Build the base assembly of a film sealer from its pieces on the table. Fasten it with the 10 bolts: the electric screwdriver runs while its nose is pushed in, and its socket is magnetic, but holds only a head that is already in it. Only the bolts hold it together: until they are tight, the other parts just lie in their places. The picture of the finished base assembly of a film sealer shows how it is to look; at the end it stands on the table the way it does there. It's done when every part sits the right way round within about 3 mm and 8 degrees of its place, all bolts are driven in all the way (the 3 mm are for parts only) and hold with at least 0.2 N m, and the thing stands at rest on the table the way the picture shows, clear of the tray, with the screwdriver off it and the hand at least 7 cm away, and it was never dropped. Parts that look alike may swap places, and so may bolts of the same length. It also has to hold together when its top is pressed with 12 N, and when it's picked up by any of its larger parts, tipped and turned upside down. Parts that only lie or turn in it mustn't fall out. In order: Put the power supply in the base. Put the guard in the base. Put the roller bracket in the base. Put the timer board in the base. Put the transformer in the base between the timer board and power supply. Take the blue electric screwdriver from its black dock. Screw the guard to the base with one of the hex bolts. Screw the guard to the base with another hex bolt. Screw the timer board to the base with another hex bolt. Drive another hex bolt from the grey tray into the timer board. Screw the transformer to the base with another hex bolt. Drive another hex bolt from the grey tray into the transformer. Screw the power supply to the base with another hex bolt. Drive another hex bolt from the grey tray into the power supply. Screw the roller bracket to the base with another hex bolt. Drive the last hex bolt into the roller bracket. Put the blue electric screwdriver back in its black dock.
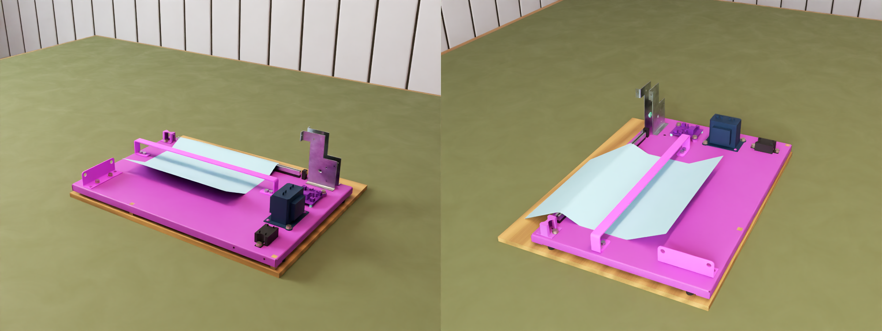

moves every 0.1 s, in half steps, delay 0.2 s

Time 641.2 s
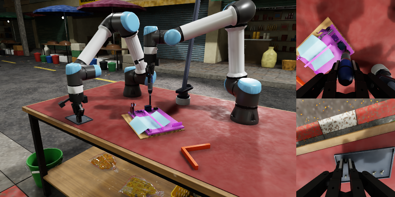C518 R405620509500600500435500576012 L504574549500600499524501597029

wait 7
R500500500500500500488 L502500502
L502504502
L502508500
hold
L500500500
hold
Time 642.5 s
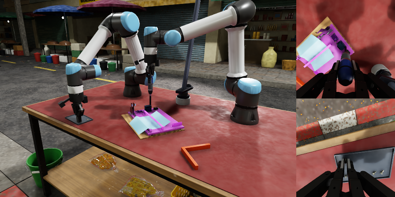C518 R405620509500600500435500576006 L504575549500600499524501597029

hold
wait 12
L498496500
hold
hold
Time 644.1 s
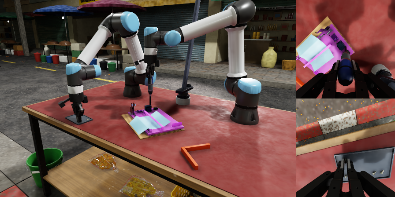C518 R405620509500600500435500576006 L504575549500600499524501597029

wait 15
R498496502 L500502498
R498492502 L500508498
R498488500 L500510500
R500486502 L500508502
